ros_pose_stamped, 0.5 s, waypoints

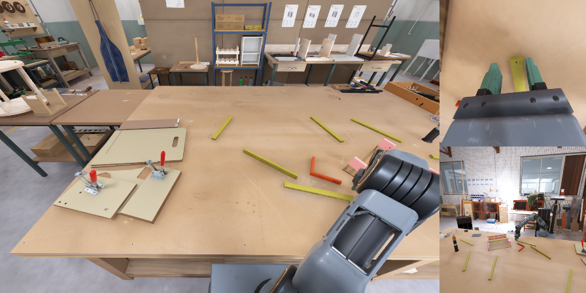R 411 -420 801, -2 -10 -100, -97 23 0, 46. Base. Camera 25 167 1383, 76 1 -65, 1 -100 0
pose: {position: {x: 0.4105, y: -0.4200, z: 0.8008}, orientation: {x: 0.620, y: -0.783, z: 0.031, w: 0.038}}
gripper: {position: 0.0464}
base: {forward: 0.0000, left: 0.0000, turn_left: 0.000}

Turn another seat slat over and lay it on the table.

pose: {position: {x: 0.4639, y: -0.3323, z: 0.8324}, orientation: {x: 0.697, y: -0.701, z: 0.114, w: 0.097}}
gripper: {position: 0.0604}
